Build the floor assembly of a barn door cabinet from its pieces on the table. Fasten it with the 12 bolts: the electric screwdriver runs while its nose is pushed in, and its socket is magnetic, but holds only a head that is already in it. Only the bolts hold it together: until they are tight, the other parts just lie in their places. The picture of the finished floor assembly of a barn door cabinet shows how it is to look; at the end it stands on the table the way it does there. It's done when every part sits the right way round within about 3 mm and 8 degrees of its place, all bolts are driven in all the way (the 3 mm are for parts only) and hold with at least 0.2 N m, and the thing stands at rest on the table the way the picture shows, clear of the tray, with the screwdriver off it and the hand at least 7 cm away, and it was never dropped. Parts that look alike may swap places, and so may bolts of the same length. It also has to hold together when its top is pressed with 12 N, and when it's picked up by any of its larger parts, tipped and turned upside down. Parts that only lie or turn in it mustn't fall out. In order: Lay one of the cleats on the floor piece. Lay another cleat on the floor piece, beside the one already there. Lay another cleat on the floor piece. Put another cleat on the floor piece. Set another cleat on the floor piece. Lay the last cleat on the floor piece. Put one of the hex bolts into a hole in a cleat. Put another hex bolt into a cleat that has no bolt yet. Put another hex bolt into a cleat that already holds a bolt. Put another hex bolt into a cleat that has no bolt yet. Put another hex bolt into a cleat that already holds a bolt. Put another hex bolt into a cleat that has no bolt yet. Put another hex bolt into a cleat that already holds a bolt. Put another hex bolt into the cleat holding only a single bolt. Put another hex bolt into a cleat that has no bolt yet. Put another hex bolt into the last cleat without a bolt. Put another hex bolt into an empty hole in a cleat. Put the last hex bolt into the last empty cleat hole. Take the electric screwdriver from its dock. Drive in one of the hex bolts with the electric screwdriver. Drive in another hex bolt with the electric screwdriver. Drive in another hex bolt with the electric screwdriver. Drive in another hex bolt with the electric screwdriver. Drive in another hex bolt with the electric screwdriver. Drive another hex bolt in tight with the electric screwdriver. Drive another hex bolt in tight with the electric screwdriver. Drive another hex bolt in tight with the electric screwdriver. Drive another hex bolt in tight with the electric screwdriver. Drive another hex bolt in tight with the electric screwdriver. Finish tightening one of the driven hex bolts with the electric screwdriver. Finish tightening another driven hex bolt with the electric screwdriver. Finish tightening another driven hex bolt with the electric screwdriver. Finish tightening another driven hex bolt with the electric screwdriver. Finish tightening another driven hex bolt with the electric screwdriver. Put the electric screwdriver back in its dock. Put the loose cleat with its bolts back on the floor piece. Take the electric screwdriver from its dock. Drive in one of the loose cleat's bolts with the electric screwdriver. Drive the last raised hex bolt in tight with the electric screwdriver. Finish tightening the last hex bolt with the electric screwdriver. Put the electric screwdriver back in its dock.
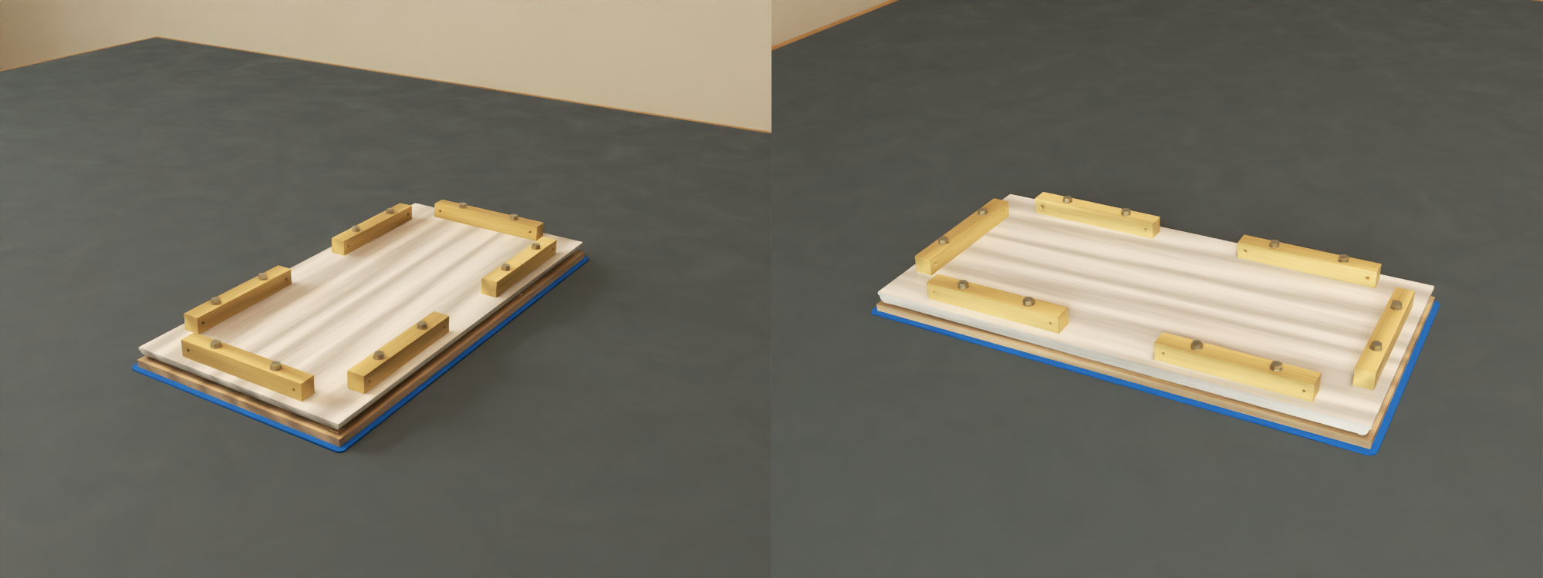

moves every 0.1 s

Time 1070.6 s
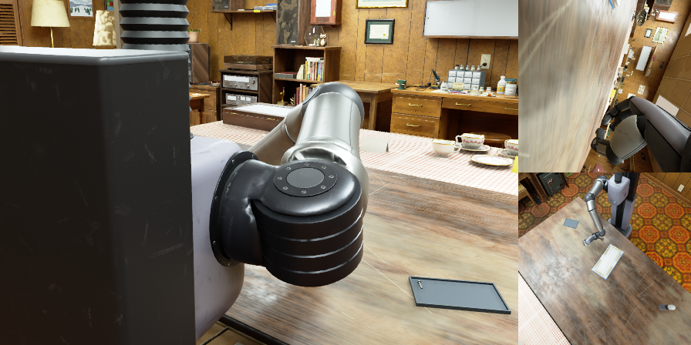C516 R534590499576560476535492593002t515529591i515550592m505536562r492534555e526524431

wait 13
Rt500501500
R500499499501498502500t500504499i500497499m500500499
R501498498502496505500t501507497i501494497m500500498r500500498
R502497497504493509500t501509496i502492496m500500497
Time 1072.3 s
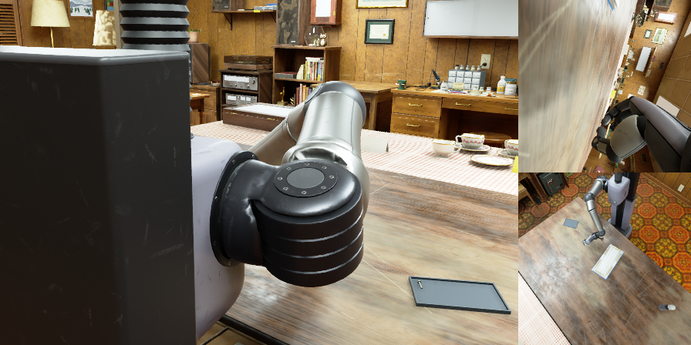C516 R535589499575562478534492594000t515532590i516548590m505536561r492534555e527524431

R503497496505490512500t500498501i500501501m500500501r500500501
R503497495506487515500
R504497494506486517500
R505497493505485519500
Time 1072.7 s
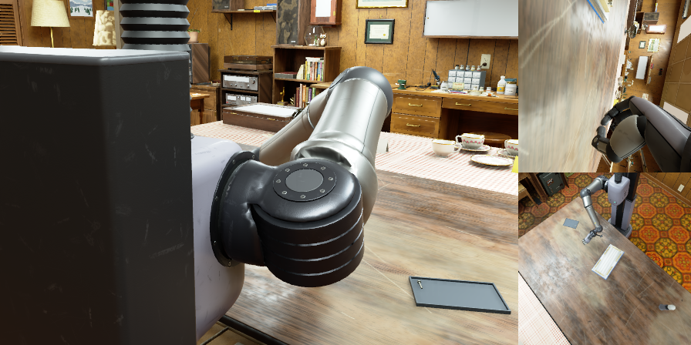C516 R535589498569571488525491596000t515531590i516548591m505536562r492534555e536518426

R506497492504485519500
R508498490503484519500e546492470
R509498489503484519500
R510499488502484519500
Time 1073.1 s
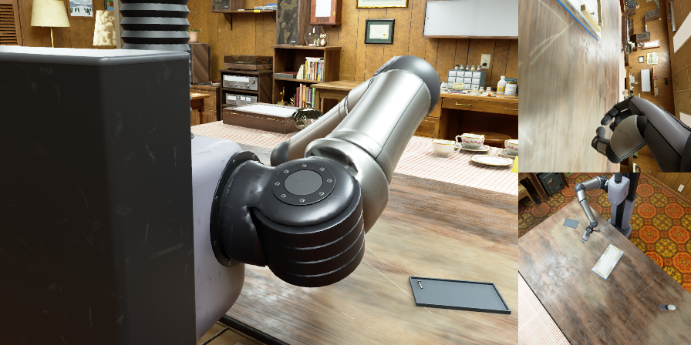C516 R537589496554584502511490599000t515530590i516548591m505536562r492534555e550514418

R511499488501484519500
R512499487500484519500
R513500486499483518500
R514501484498483518500
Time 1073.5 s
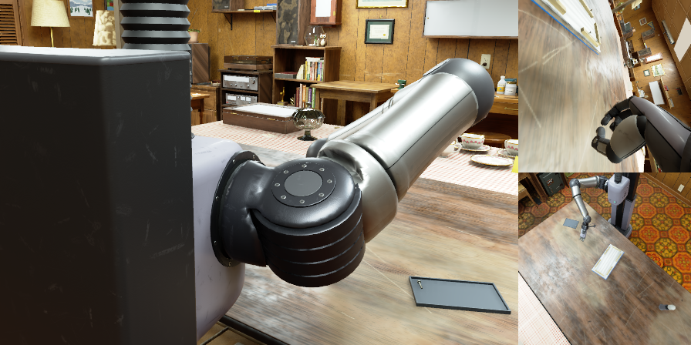C516 R541590492532594511494490599000t515530590i516548591m505536562r492534555e562515407

R514502483497483517500
R515501482497483517500
R516501482497483516500e518504473
R518501483497482516500
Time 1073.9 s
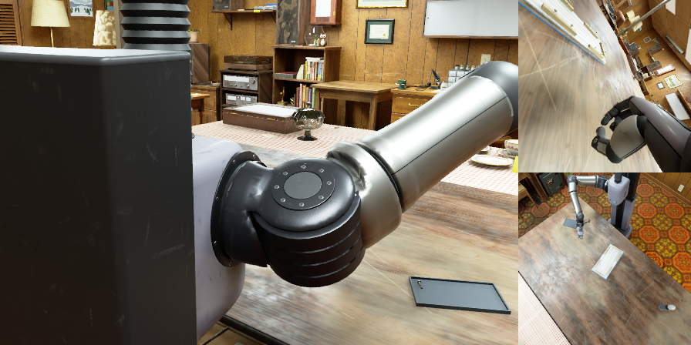C516 R545591487512599512477491597000t515530590i516548591m505536562r492534555e568515397

R519501482496482515500
R520502481495481514500
R520503478494479514500
R520504477494478513500
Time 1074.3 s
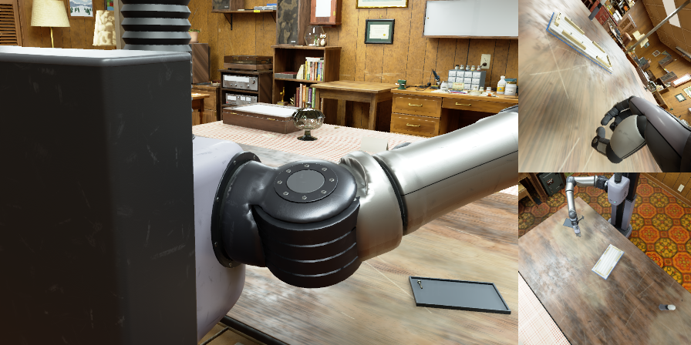C516 R550592482497600508463491592000t515530591i516548591m505536562r492534555e576526388

R520505476494477512500
R521505476494477510500
R521506476494477508500
R520506476494477507500
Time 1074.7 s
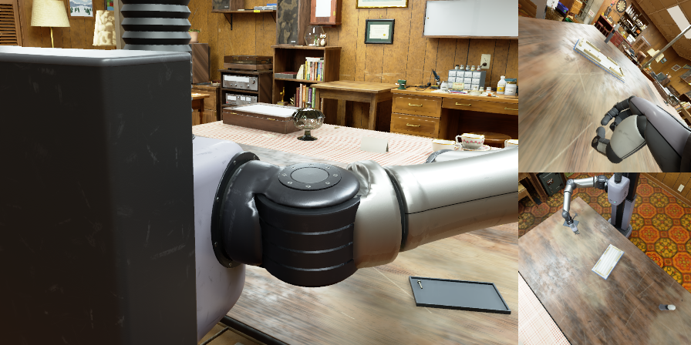C516 R557593473483598498441491580000t515530591i516548591m505536562r492534555e579536385

R520507476494477506500
R519507477495476505500
R519507477495476503500
R518507478496476502500
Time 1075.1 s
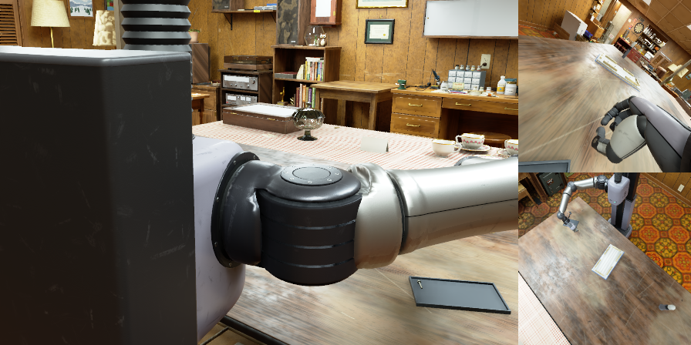C516 R563596465479597487423491563000t515530591i516548591m505536562r492534555e578539389

R517507479497476501500
R516506481498476500500
R514506483499475500500
R512506486499475499500
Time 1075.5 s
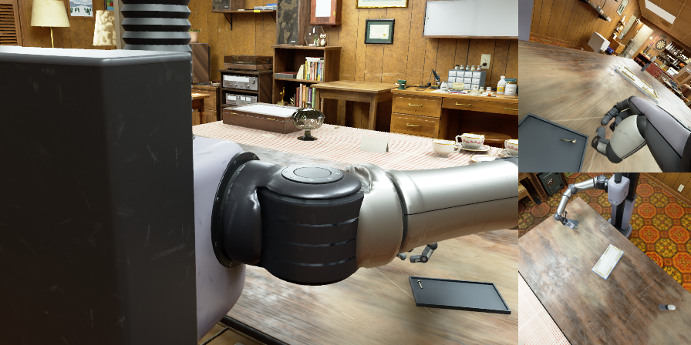C516 R569598459482596480409492541000t515530591i516548591m505536562r492534555e576541394

R510506488500475499500
R507506491501476499500
R504505493501478499500
R502504495501482499500
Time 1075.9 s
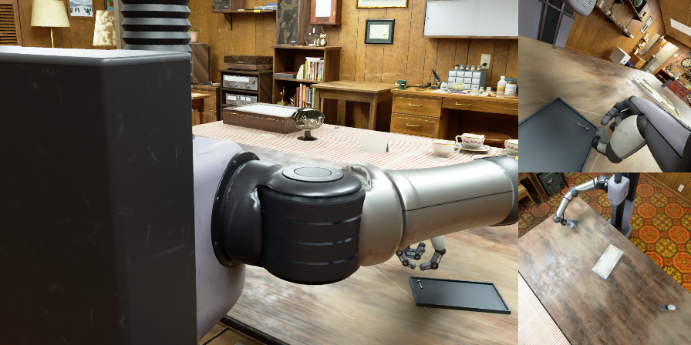C516 R572600456489597477402492516000t515530591i516548591m505536562r492534555e572543400

R501503496501487499500
hold
hold
hold
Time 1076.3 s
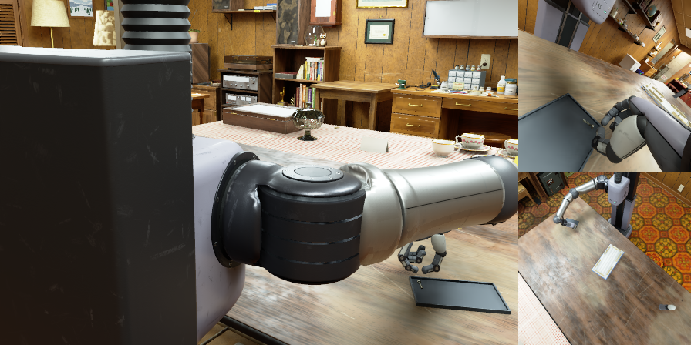C516 R573601455492597477400493505000t515530591i516548591m505536562r492534555e571543402

R499499500
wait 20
R498500498
R498502495
R497505492
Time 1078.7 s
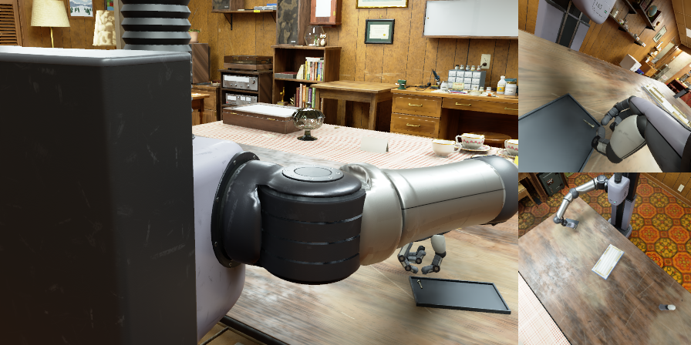C516 R573602455492597477400493505000t515530591i516548591m505536562r492534555e571543402

R496507490
R496508490
R497508492e505505490
R498507494
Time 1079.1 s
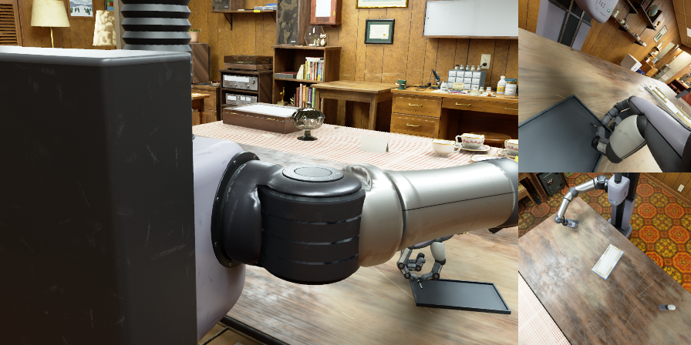C516 R572604452492597477400493505000t515530591i516548591m505536562r492534555e573544398

R499506496
hold
hold
R499502499i499502501
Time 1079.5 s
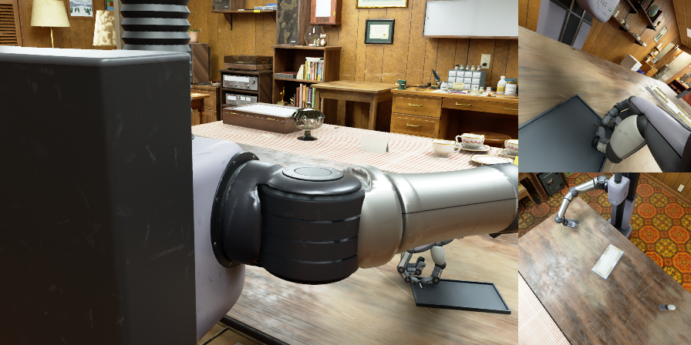C516 R572605451492597477400493505000t515530590i516548590m505536562r492534555e574545398

Rt500505500i500497502
hold
Ri500497501
Rt500500499i500501500
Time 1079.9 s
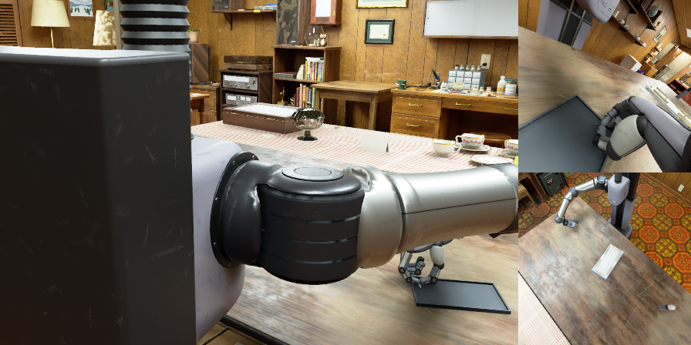C516 R572605451492597477400493505000t515534591i516545591m505536562r492534555e574545397

Rt500500499i500500499m500500499r500500499
Rt500501499i500499500m500500498r500500498
hold
Rm500500498r500500498
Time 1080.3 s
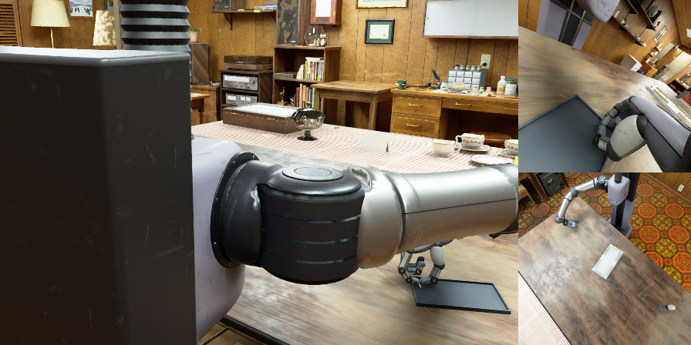C516 R572605451492597477400493505000t515533590i516545591m505536561r492534554e574545397

hold
hold
hold
R500501500
R500500500
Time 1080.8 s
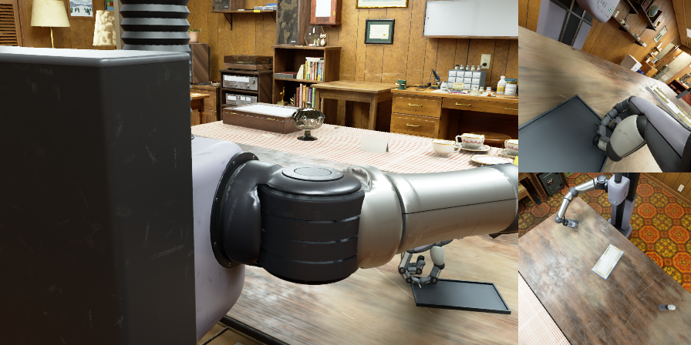C516 R572605451492597477400493505000t515533590i516545591m505536559r492534553e574545397

R500497500
R500494500
R500491499
R499489499
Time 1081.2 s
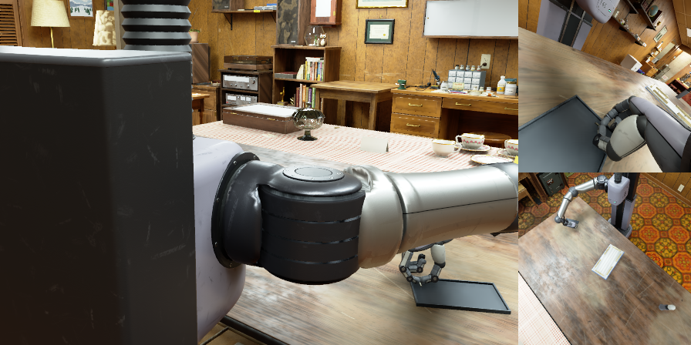C516 R572604451492597477400493505000t515534590i516545591m505536559r492534553e574544397

R499490499
Ri500499499
R499496500
hold
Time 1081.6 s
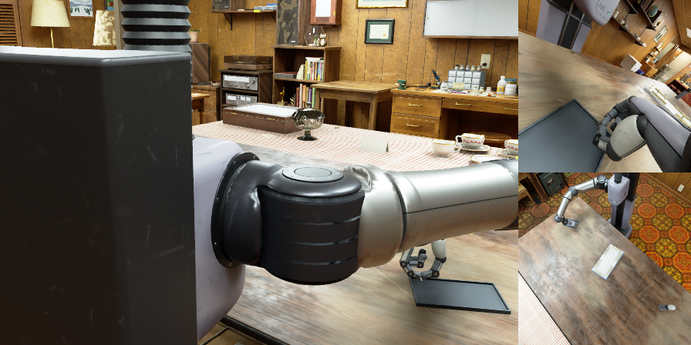C516 R572602451492597477400493505000t515534590i516545591m505536559r492534553e574543397

hold
hold
hold
hold
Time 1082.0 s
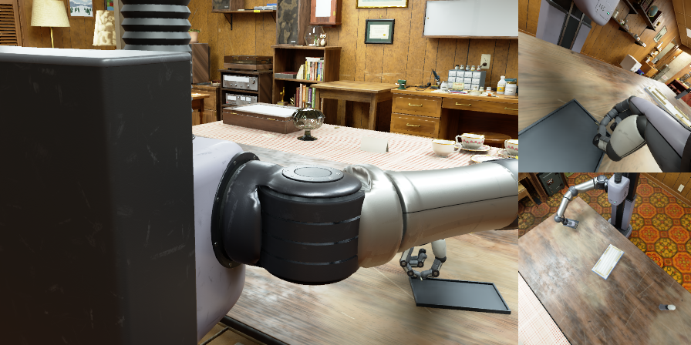C516 R572602451492597477400493505000t515534590i516545591m505536559r492534553e574543397

hold
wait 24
R499498500
R499497499
R499492499
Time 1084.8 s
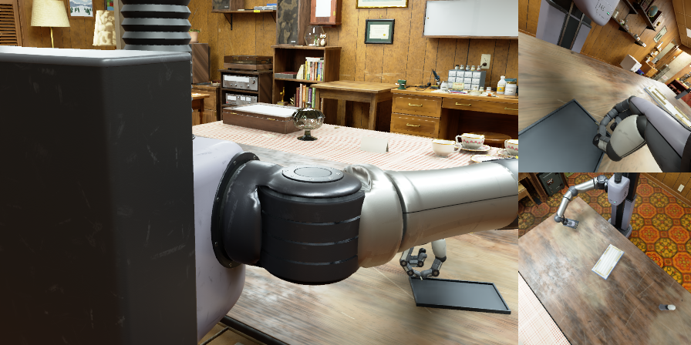C516 R572601451492597477400493505000t515534590i516545591m505536559r492534553e574543397

R499485499
R499476499
R499468500
R498466500
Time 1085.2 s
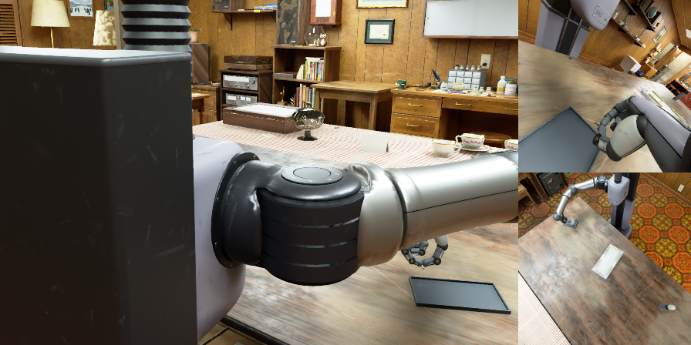C516 R572594451492597477400493505000t515534590i516545591m505536559r492534553e575540395

R498471499
R499480499
R499488499
hold
